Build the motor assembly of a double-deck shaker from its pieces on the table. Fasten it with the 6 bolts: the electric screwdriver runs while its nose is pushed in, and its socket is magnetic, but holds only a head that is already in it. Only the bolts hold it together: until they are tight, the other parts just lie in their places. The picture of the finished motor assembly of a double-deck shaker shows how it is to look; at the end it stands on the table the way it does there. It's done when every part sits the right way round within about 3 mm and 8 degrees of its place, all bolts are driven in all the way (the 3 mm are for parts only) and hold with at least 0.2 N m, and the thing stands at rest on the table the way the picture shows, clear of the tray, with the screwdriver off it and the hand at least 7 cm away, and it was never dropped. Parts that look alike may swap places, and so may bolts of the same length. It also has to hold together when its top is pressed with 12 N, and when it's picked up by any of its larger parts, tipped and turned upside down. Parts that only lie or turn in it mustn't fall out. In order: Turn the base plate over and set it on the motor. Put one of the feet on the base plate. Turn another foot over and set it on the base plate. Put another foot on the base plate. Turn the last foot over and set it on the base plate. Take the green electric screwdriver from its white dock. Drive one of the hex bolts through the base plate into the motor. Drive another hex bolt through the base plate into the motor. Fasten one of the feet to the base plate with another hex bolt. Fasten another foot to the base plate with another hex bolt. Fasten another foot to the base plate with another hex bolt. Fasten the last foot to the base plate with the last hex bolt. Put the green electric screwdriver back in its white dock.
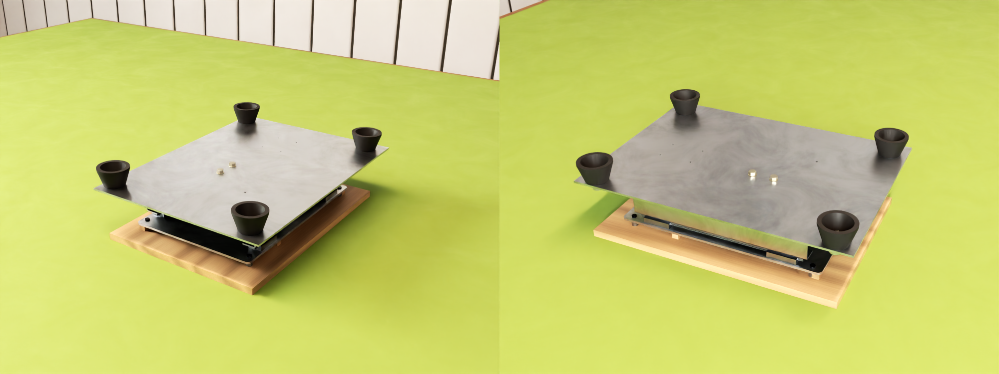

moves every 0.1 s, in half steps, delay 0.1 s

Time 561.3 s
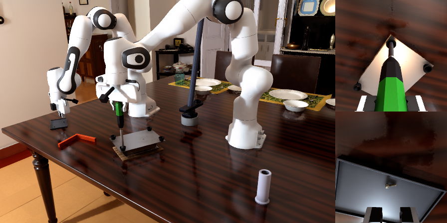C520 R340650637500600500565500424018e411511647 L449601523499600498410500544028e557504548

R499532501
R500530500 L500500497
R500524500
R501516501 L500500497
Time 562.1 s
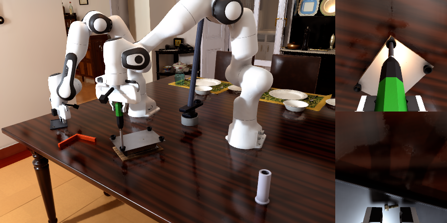C520 R340659638500600500565500424018e405516645 L448601522499600498410500544028e557504547

hold
R500502500 L499500499
R500502500 L500500497
R500502500500500500494 L503498497
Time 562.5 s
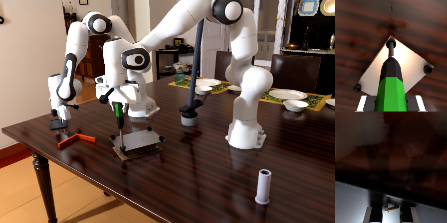C520 R340659638500600500565500424018e405516644 L448601522500600498410501544028e557504547

L504498499
L504498501
L501498504
hold
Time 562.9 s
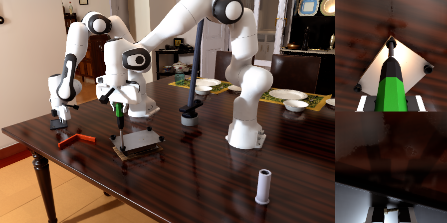C520 R340659638500600500565500424014e404516644 L449601522499600498410500544028e557504548

R497498494 L497498503
R491496489 L496498501
R487496484 L496498501
R487498484 L496498499
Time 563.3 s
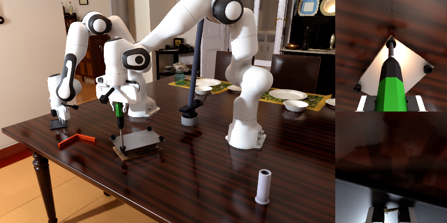C520 R339659636500600500565500424014e405516644 L449601523499600497410500544028e557504548

R491500489 L499500499
R496502496 L501502499
L503504500
R500502500 L501506499
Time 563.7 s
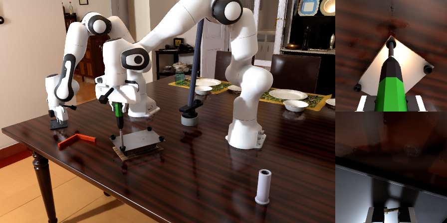C520 R337659634500600500565500424014e404517643 L448602523500600498410501544028e557504547

L500508500
R501502501500500500504 L500512500
hold
hold
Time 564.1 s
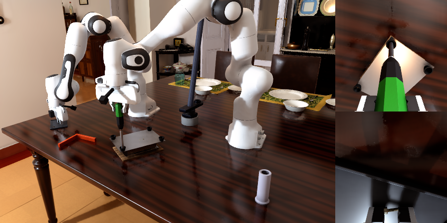C520 R337659634500600500565500424014e404517643 L448602523500600498410501544028e556504547

hold
hold
hold
R500498500
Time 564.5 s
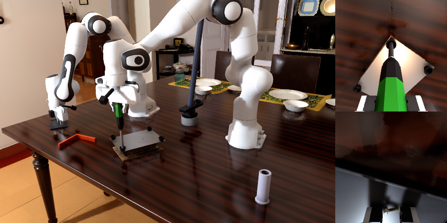C520 R338659634500600500565500424018e404518643 L448602523500600498410501544028e556504547

R500486500
R500474500500498500492 L500510500
R499470499500484500500
R501476499501468499500
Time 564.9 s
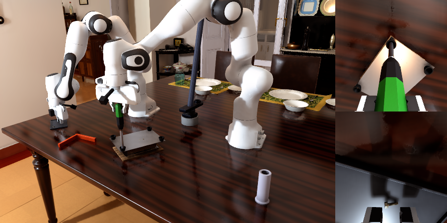C520 R338657634500600500565500424018e406516644 L448602523500600498410501544028e556504547

R504484499499456499500
R504492499499448499500
R504496499499446499500
R504496499500446500500 L503508500
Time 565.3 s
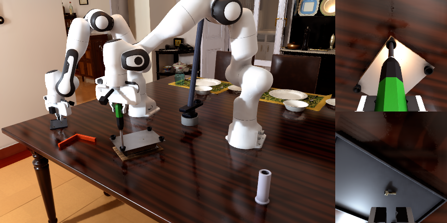C520 R338653634501600500585499447009e407513647 L448603523500600498410501544028e556504547

R503494500500446500500
R503494497499446499500 L500508500
R503494500499446499500 L500508500
R503496500500446500500
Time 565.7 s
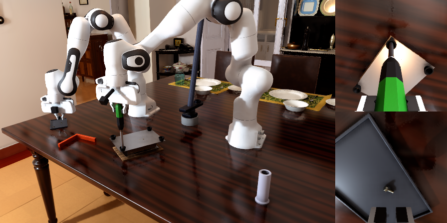C520 R339652634501600500599499485009e407512650 L449603523500600498410501544028e556504547

R501496499499446501500
R501496499499446501500 L500510500
R503496500500446500500
R503496497500448500500
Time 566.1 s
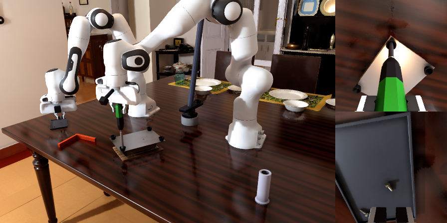C520 R339651633501600500597499526009e407511653 L448603523500600498410501544028e556504547

R501496499500452500500
R500496500499456501500
R501496499499466499500
R503498500499478499500
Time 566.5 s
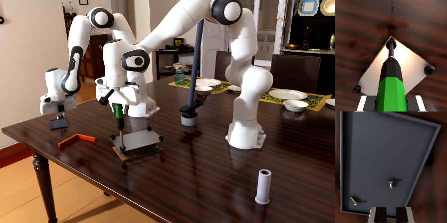C520 R340650633500600500581500559009e407510656 L448603523500600498410501544028e556504547

R500500500500490500500
L501510501
hold
hold
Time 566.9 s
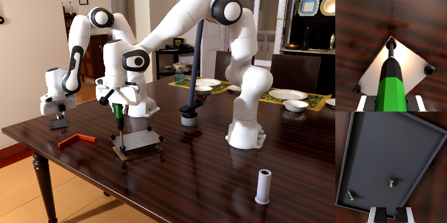C520 R340650633500600500574499567009e407510657 L448603523500600498410501544028e556504547

L501508499
hold
hold
hold
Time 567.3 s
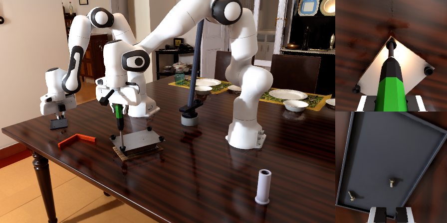C520 R340650633500600500574499567009e407510657 L449603522499600498410500543028e556504547

hold
hold
hold
hold
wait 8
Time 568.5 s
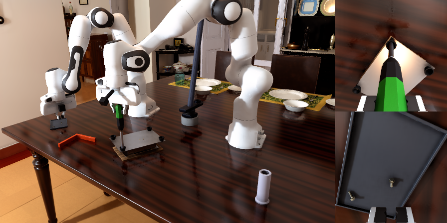C520 R340650633500600500574499567009e407510657 L449603522499600498410500544028e556504547

hold
hold
hold
hold
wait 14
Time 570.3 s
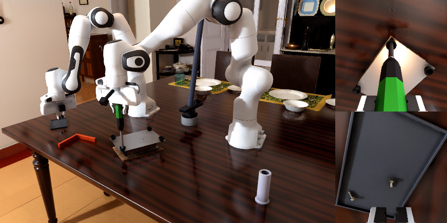C520 R340650633500600500574499567009e407510657 L449603522499600498410500544028e556504547

hold
hold
hold
hold
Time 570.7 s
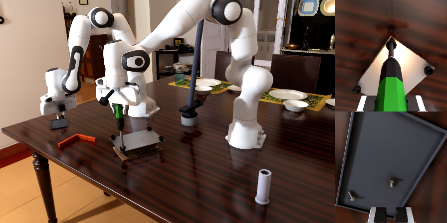C520 R340650633500600500574499567009e407510657 L449603522499600498410500544028e556504547

hold
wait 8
R500512500
R501524501
R501532501
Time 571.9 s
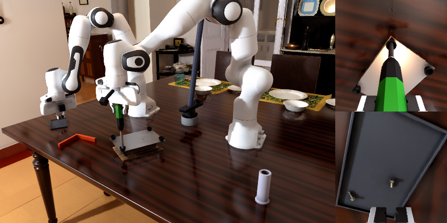C520 R340651633500600500574500567009e406511656 L449603522499600498410500544028e556504547

R500530500
R500524500
R500516500
R499510501
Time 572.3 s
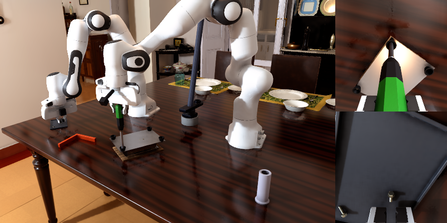C520 R340657633501600500574499567009e402514655 L449603522499600498410500544028e556504547

R500510500
R500508500
R500504500
R500502500
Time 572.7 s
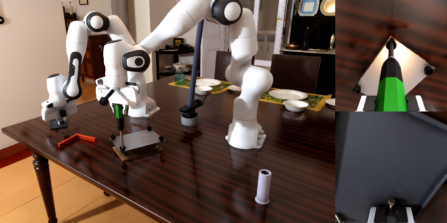C520 R340659633500600500574499567009e401516655 L449603522499600498410500544028e556504547

R500502500
hold
hold
R500500500500500500497
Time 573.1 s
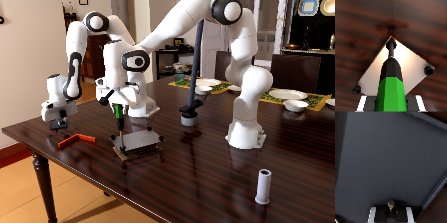C520 R340659633500600500574499567009e400516654 L449603522499600498410500544028e556504547

hold
hold
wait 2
R499500501
R497500503
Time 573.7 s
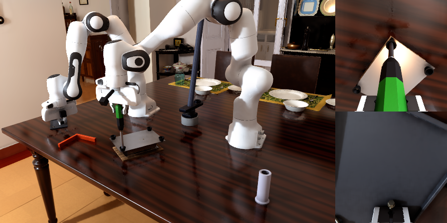C520 R340659633500600500574499567003e400516654 L449603522499600498410500544028e556504547

R497500503
R497500503
hold
hold
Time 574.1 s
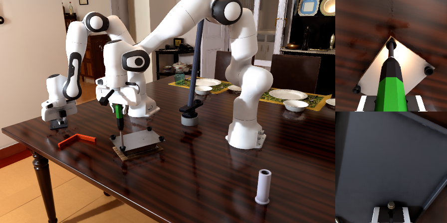C520 R339659634500600500574499567003e400516655 L449603522499600498410500544028e556504547

R500500500500500500495
hold
hold
hold
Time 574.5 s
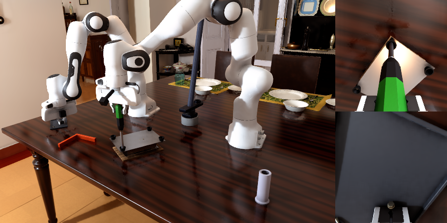C520 R339659634500600500574499567002e400516655 L449603522499600498410501544028e556504547

hold
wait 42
R503494500 L501498501
R503478500 L501474501
R504458499501504499500e533474501 L499446504
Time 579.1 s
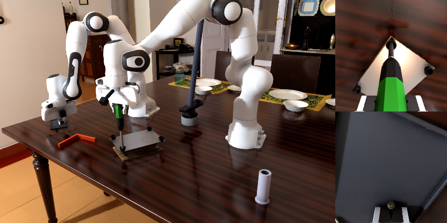C520 R340659634501600500574499567001e400516655 L449603522499600498410500544028e556504547

R510438499501512496500 L490418513
R523438497503524489500 L479414530
R537454497504538482500 L462428555
R549472496504548476500 L452446571501500499500
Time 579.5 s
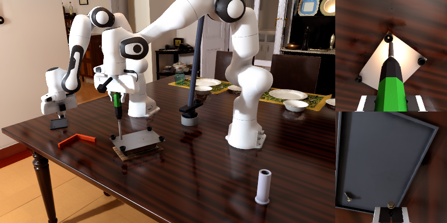C520 R342648634504600501580497560001e409509657 L447589525499600498410500544028e560502550

R554478494504552476500 L446454577
R555478493506554475500 L446458579501500501500
R555480490506552475500 L448462584
R554480489507552473500 L452466588
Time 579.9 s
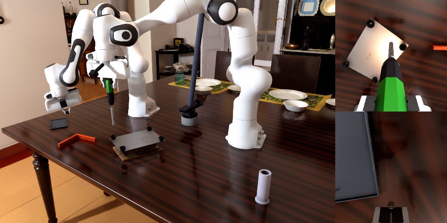C520 R353643632520598500594480526001e416505658 L436579541500600498410501543028e554505551

R557480486508552472500 L458468591
R557480483508552472500 L463470593
R557480480510550470500 L468474595
R557480480511550469500 L472478593
